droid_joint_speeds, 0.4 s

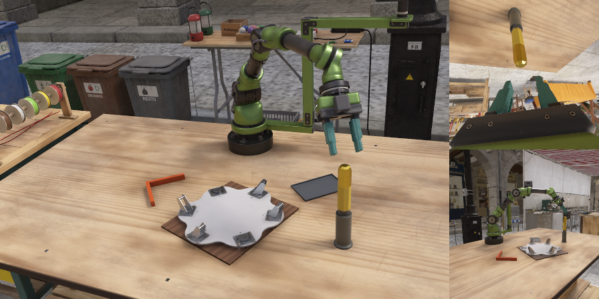R joints -41 37 8 56 -36 61 9, 483 431 281, 53 29 -80, -47 89 2, 48. Camera 1436 589 783, -80 -39 -45, -39 92 -10

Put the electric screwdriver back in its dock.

done
